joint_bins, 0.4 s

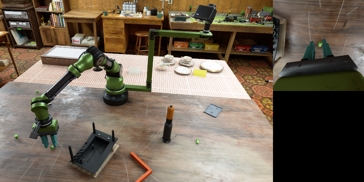R joints 4 48 -34 82 14 67 101, 466 -216 809, 6 2 -100, 23 -97 -1, 28. Camera 1036 231 1515, -83 -7 -55, -10 99 2

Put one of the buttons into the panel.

120 141 111 118 133 141 181 76
